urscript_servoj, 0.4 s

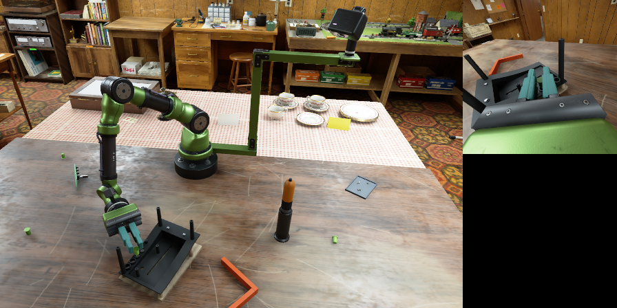R joints 46 51 14 113 75 81 -10, 475 -70 834, 77 63 -14, 63 -77 1, 16. Camera 1036 231 1515, -83 -7 -55, -10 99 2
servoj([0.7998, 0.8942, 0.2376, 1.9796, 1.3100, 1.4112, -0.1664])
rq_move(212)

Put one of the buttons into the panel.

servoj([0.8012, 0.9248, 0.2355, 1.9670, 1.3068, 1.4133, -0.1845])
rq_move(218)
